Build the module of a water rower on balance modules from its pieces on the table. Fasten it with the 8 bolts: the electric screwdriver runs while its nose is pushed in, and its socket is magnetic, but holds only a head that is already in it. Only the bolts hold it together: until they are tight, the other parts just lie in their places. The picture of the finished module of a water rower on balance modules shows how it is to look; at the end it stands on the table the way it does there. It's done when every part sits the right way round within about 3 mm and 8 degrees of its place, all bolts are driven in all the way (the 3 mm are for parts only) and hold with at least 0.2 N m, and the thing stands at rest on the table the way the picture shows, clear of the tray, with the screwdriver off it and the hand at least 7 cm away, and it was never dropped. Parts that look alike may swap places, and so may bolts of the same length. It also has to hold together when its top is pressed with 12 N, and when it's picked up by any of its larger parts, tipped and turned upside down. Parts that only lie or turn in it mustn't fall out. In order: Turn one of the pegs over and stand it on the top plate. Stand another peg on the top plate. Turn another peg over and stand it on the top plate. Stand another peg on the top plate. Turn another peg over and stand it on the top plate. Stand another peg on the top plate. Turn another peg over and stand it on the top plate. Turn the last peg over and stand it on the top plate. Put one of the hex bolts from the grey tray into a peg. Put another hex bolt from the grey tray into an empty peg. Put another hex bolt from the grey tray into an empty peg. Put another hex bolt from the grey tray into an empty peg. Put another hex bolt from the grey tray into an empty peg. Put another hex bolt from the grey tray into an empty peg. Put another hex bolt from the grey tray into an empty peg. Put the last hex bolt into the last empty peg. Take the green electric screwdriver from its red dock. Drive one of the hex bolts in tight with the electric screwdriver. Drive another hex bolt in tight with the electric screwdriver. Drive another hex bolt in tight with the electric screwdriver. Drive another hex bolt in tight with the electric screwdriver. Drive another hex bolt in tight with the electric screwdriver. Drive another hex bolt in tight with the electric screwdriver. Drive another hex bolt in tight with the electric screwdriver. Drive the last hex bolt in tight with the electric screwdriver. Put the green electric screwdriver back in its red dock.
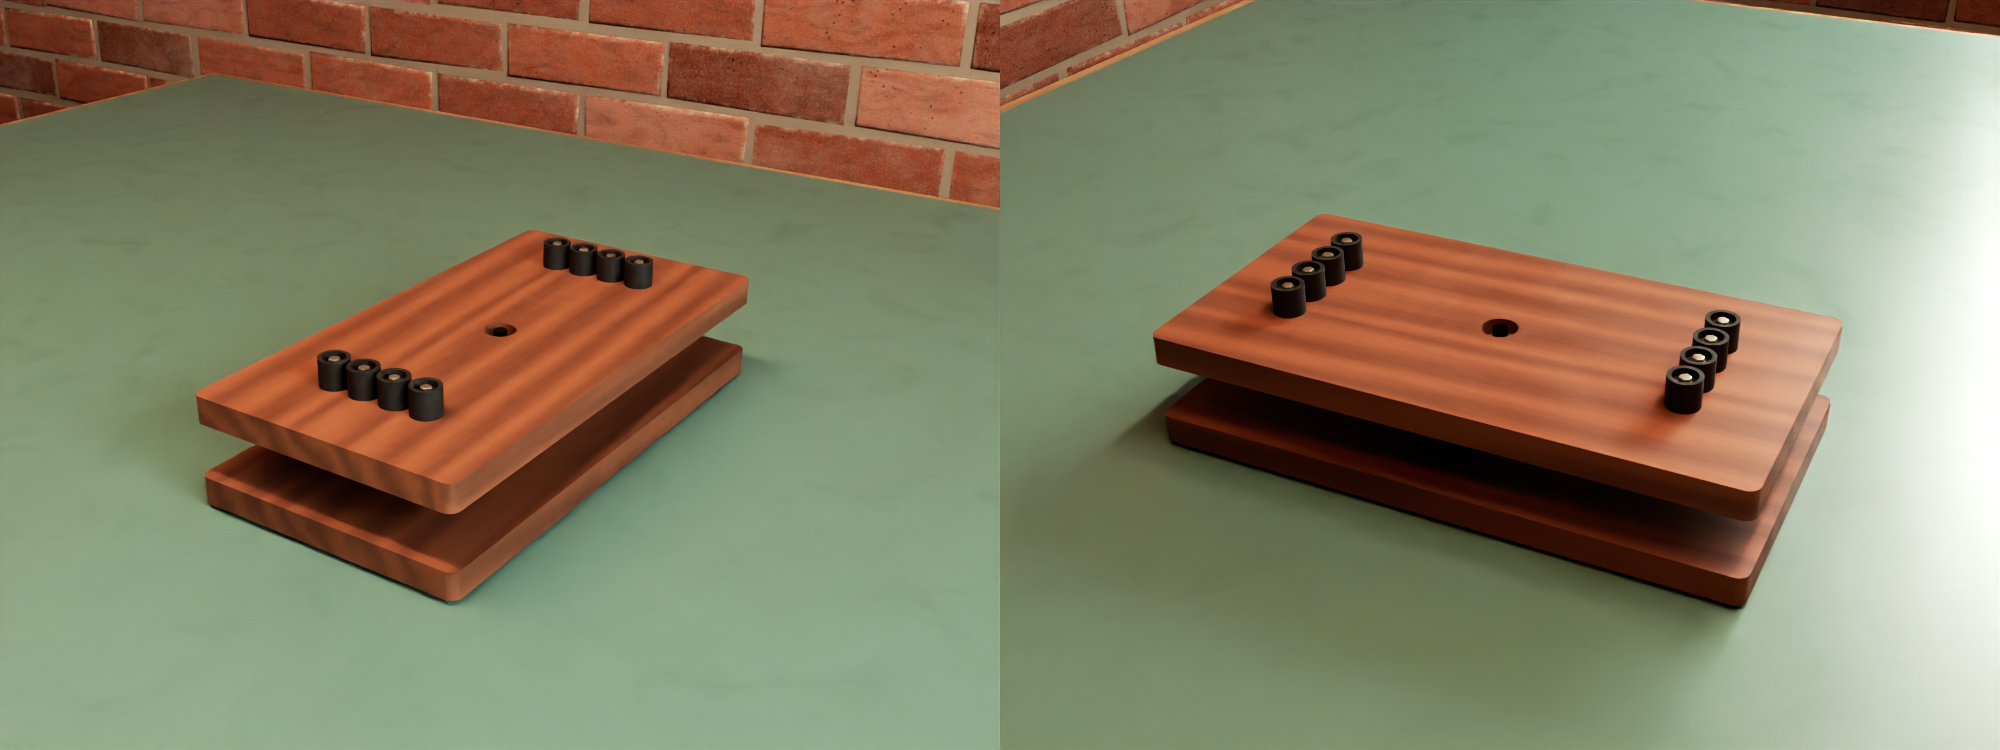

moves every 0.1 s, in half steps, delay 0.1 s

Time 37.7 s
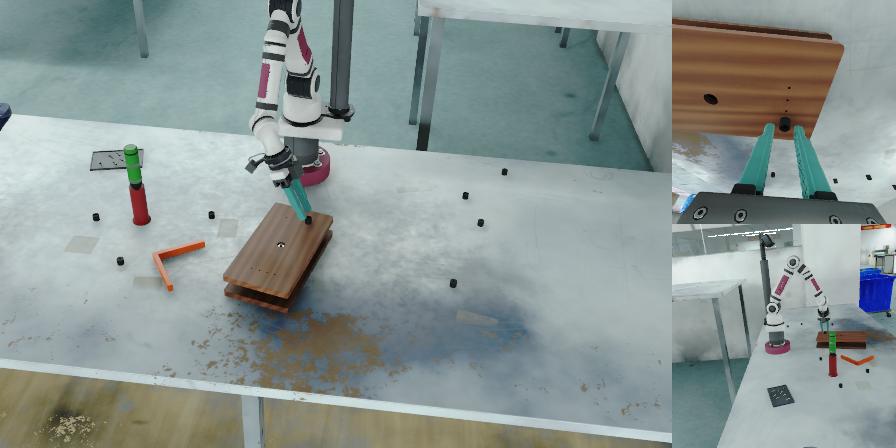C538 R491778606541590488531499595027

R431494526505500514504
R413502533507500518500
R403508537507500520500
R399512538509500520500
R401516536509500522500
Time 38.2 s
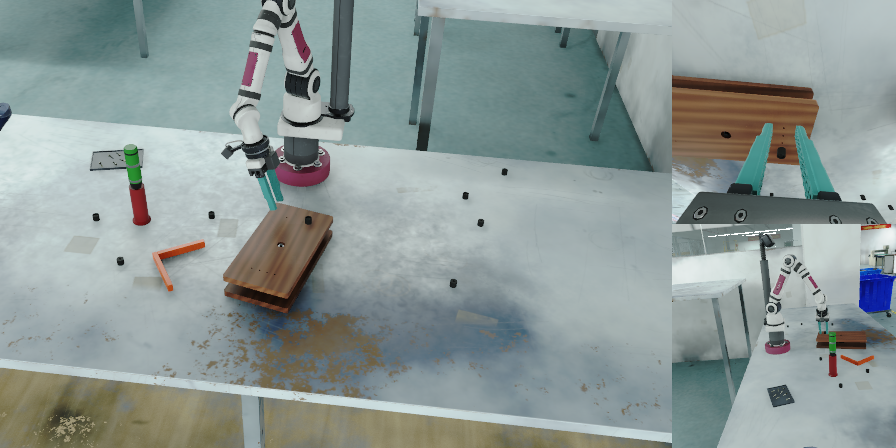C538 R470777614529595491531499595031

R403516537509500522500
R405518535509500522500
R405518535509498522500
R407518535509498522500
R417514531507500520500
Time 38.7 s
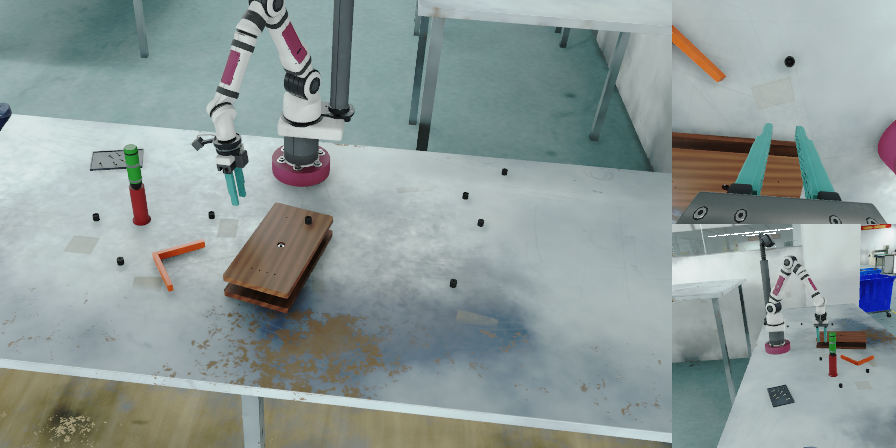C538 R445781623512599498531498595031

R429510527505500516500
R449506520506500512500
R466502513504500510500
R482500507
hold
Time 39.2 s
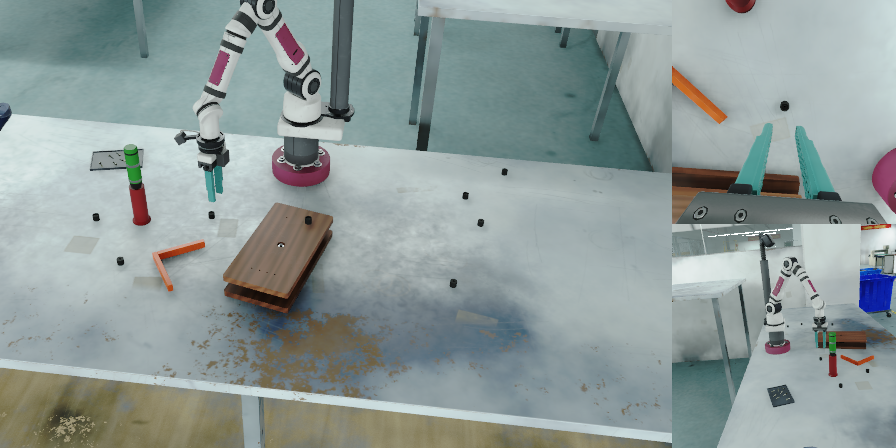C538 R431783628502600502531498595031

hold
hold
hold
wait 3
R500502500
R498508500
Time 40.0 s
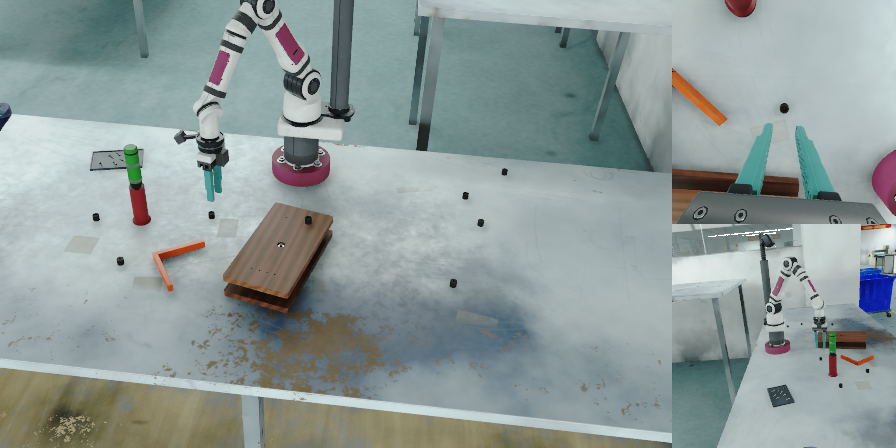C538 R431783629501600502531498595031

R496516502
R492528502
R490540504
R488548504
R490548504
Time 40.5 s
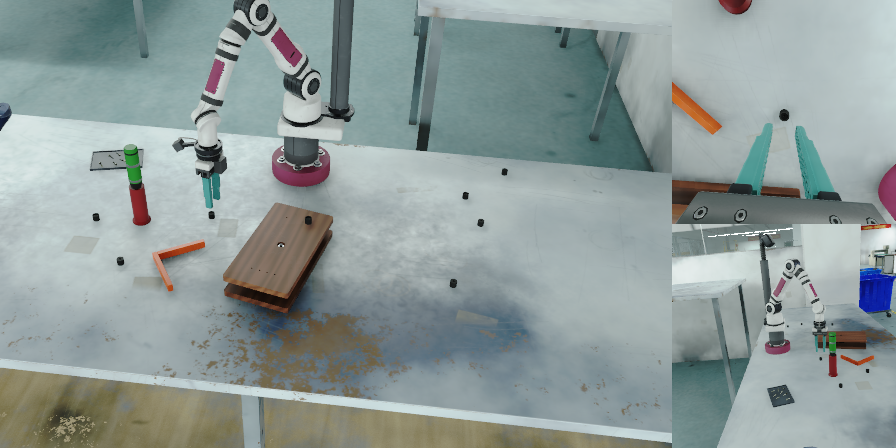C538 R429790629501600502531497595031

R492544502
R494536502
R498526502
R500518500
R500510500
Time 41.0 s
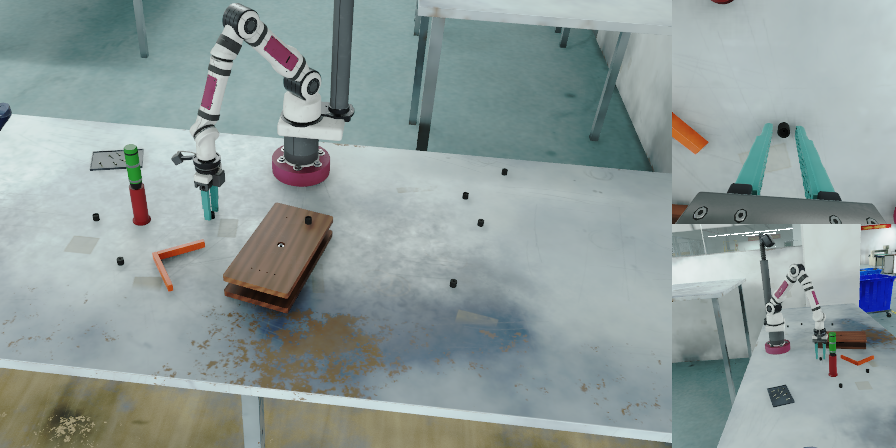C538 R427800630501600502531497595031

R500504500
hold
R500500500502500500482
hold
hold
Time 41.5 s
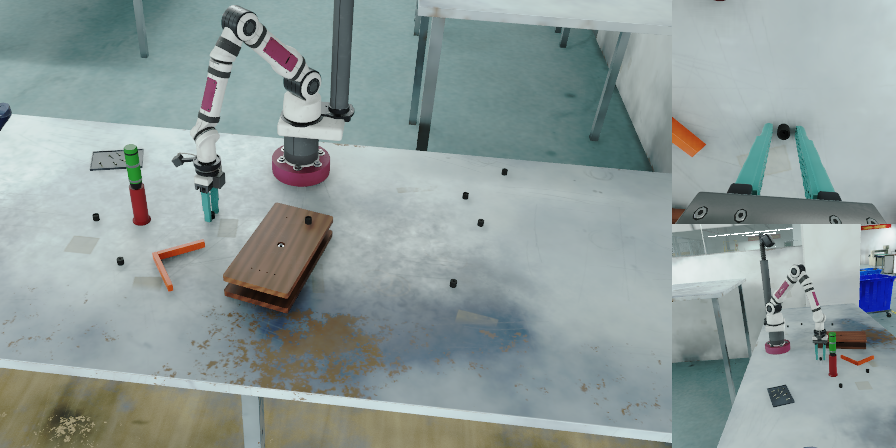C538 R427801630501600503531497595031

R500500500
R500500500500500500494
hold
R500500500500500500494
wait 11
R500496500
R502490500
R506480492
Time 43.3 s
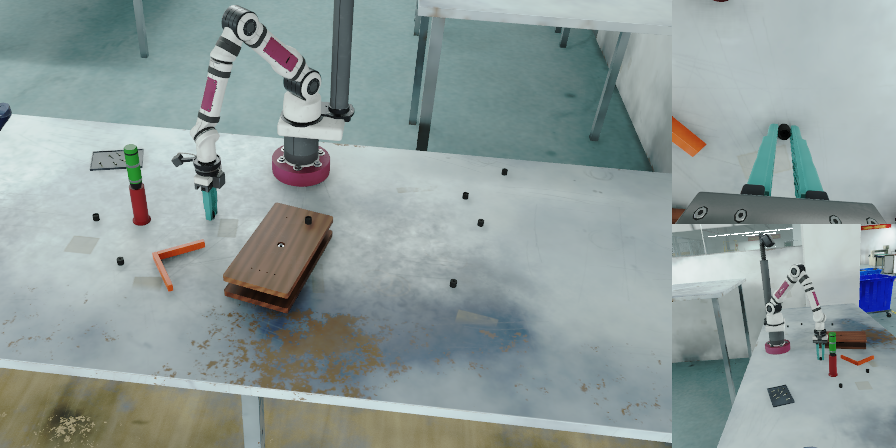C538 R427800630501600503531497595017

R511470482
R517462465
R526460445500500498500
R539460429
R549460418500500496500
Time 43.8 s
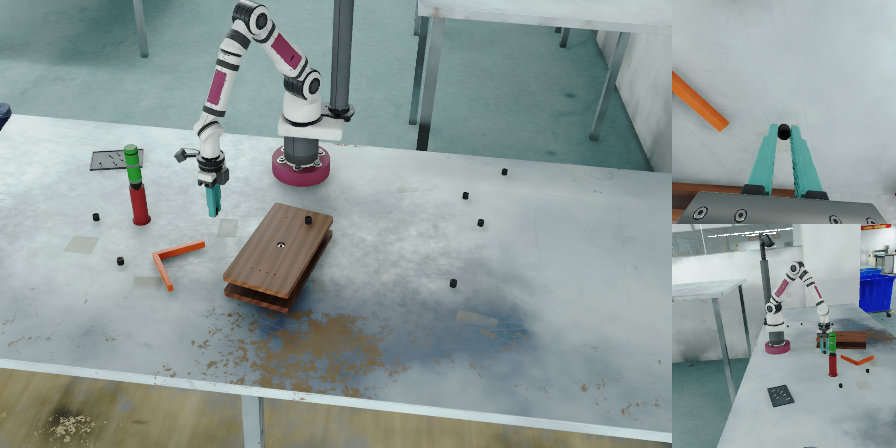C538 R432791621501600504531496595017

R553464412
R553466410500500498500
R551468412500498498500
R549468414
R553470414
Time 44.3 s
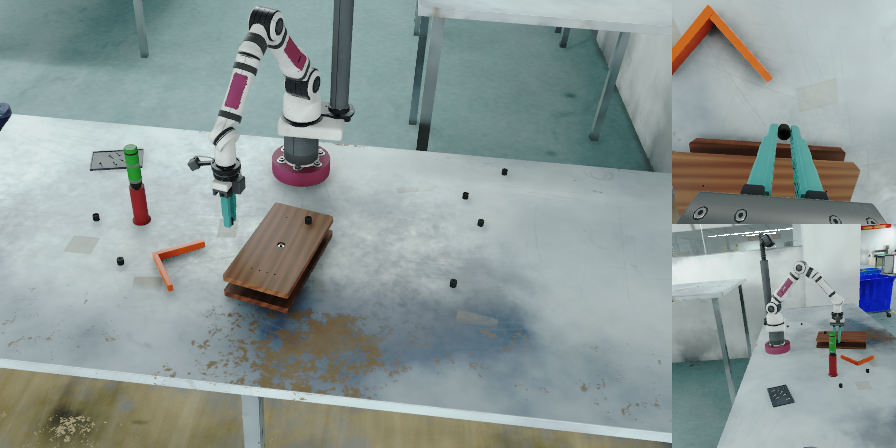C538 R445782599501600505530494595017

R559476414
R563482412
R563490408
R565494408498500500500
R567498412496500500500
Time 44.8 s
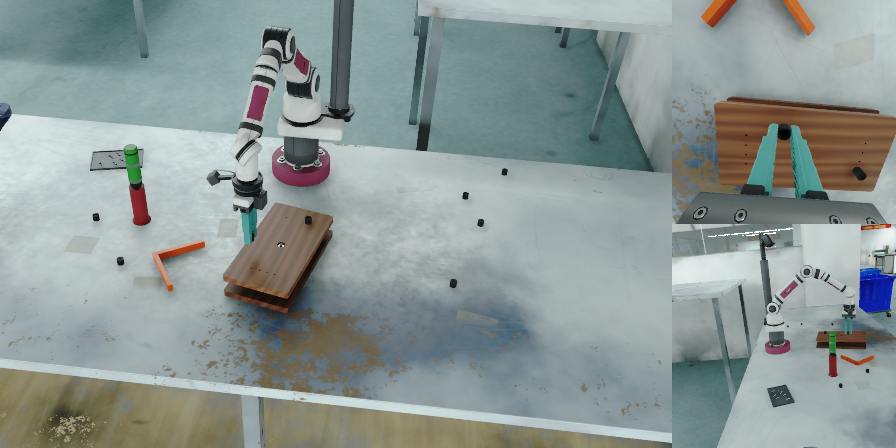C538 R459777578502600506530494595017

R559500422
R548502432
R534502445496500500500
R523502463
R511502478496500500500
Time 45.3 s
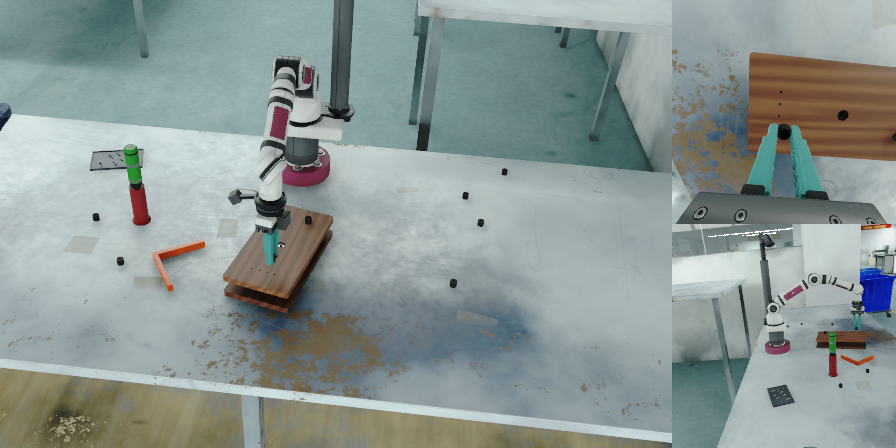C538 R472776559501600504531495595017

hold
hold
hold
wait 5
R500504500
R500508500
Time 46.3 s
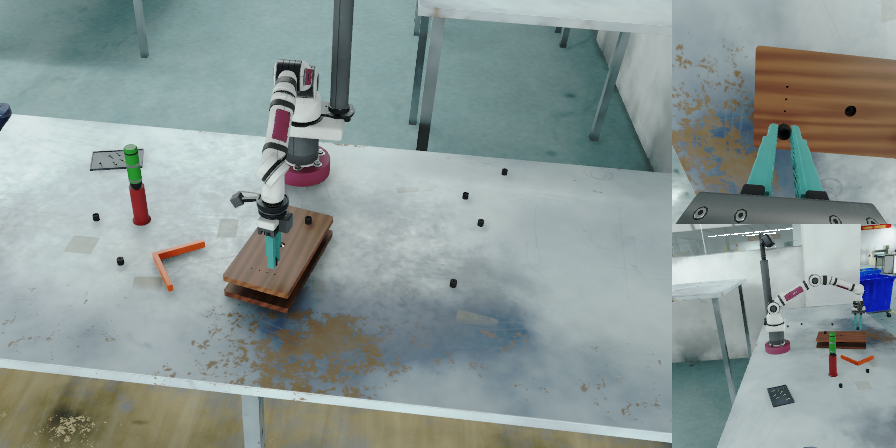C538 R474777557501600503531497595017

R502514500
R502520500
R502524500
R502526500
R500522500
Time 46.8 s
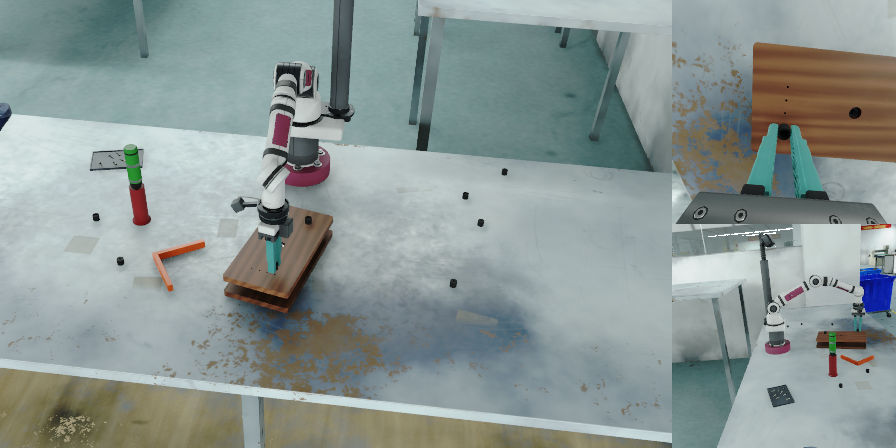C538 R474781557501600503531497595017

R500514500
R500508500
R500506500
hold
hold
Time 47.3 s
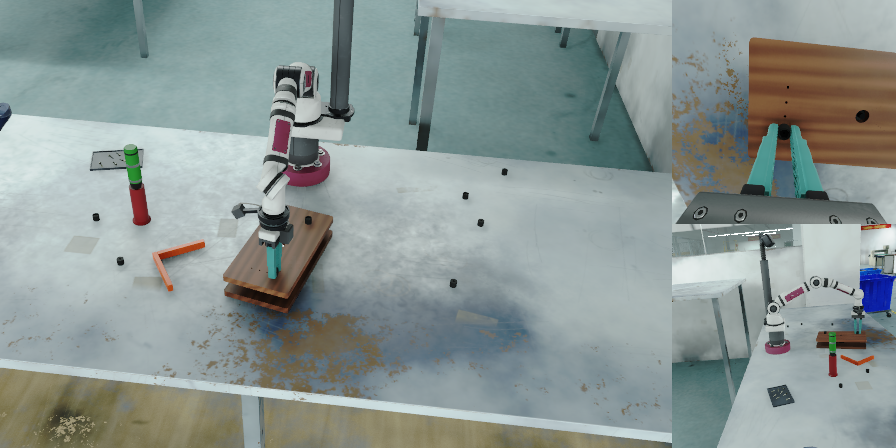C538 R474784557501600503531497595017

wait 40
R500500500500502500514
R500500500500502500510
hold
hold
hold
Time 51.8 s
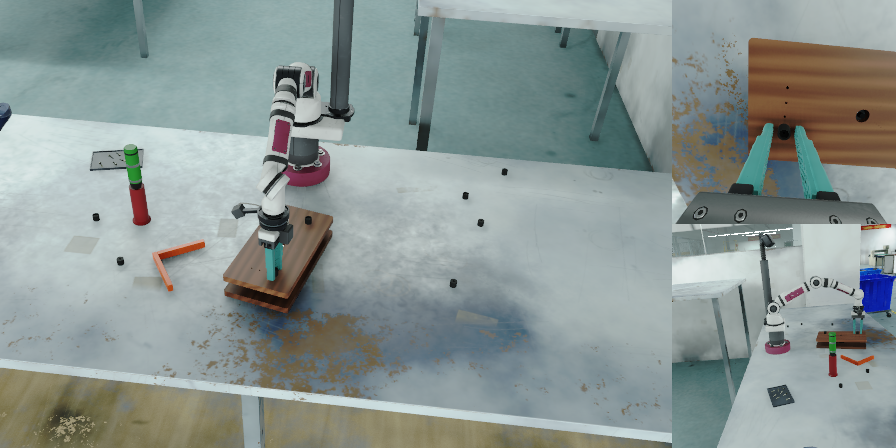C538 R474784557501600503532497595027

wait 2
R500494500
R498488500
R496476500500498500500
R492468502
R476470505500496502500
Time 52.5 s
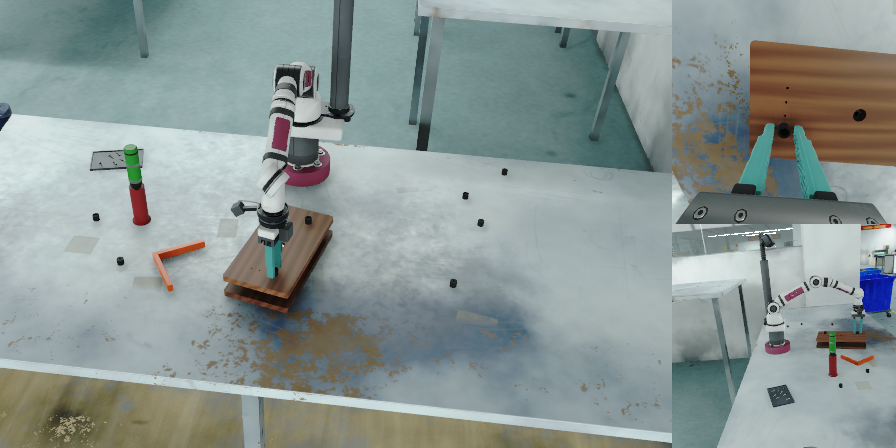C538 R474782557501600503531497595027

R456478512502492504504
R431486520502488506500
R415494527502486506500
R403502531502486508500
R395506532502484510500
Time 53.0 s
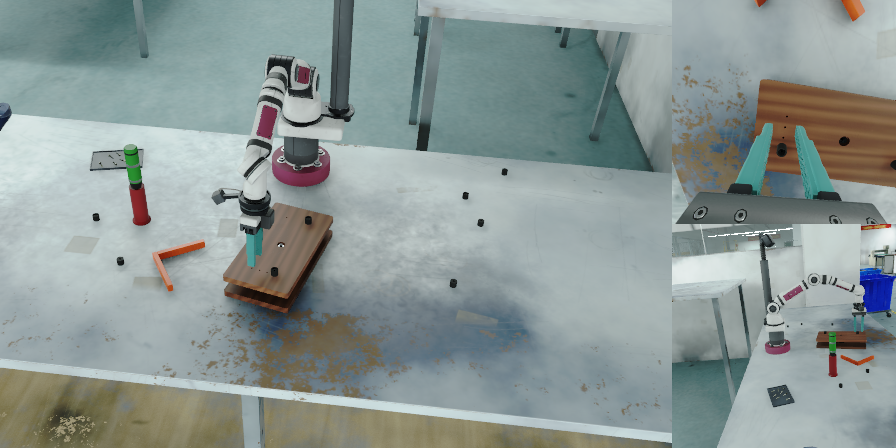C538 R460777560498600503523497597031

R393510530502482510500
R391510528502482510500
R391508526502482510500
R389506528502482510500
R387506528502484512500
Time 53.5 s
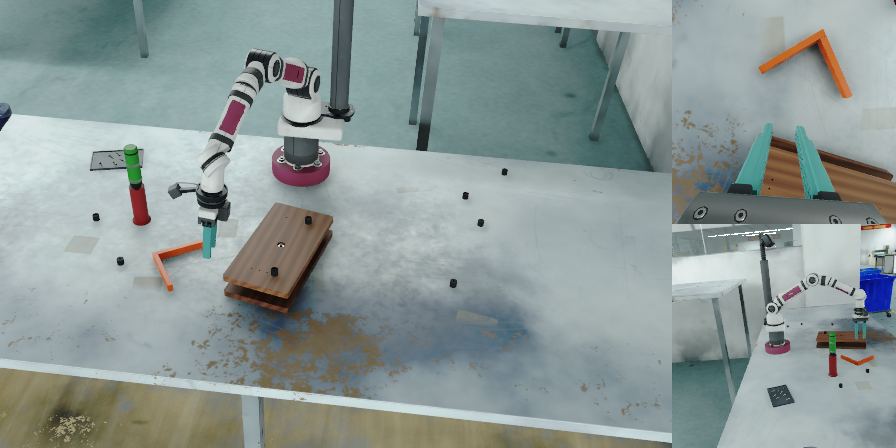C538 R433778568490599503508498600031

R387508526500484512500
R389508528500482512500
R391510530500482510500
R393512530500484512500
R397514526500484512500
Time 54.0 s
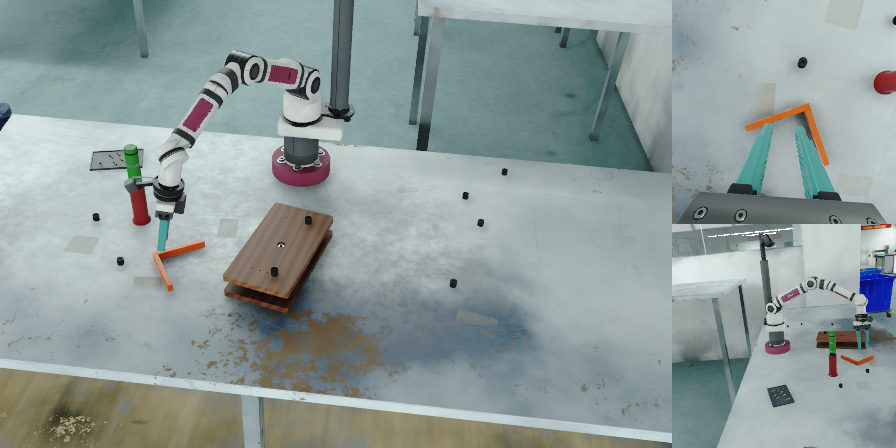C538 R404780575481598502493497600031

R407510521500484512500
R423506517498488510500
R446502512498492508500
R466502507500494504500
R484500501
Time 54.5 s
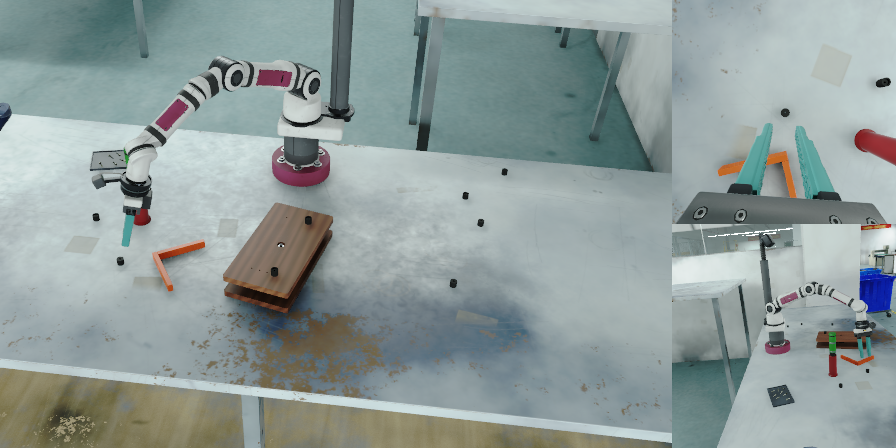C538 R383782581474596498482497598031

R496502502500500502500
hold
R500500500
hold
hold
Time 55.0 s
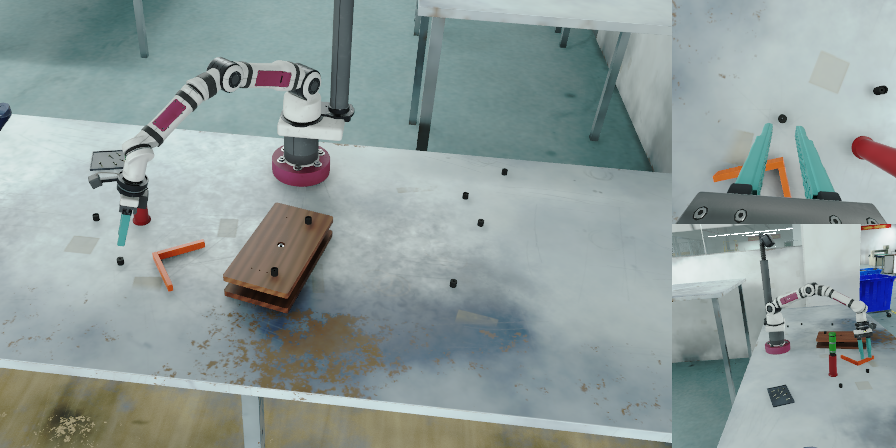C538 R381782581473596498480496598031

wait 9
R500502500500502504500
R498504498500504508500
R498508498501510516500
R496514496501514526500
R496518498501520538500
R498522498500522546500
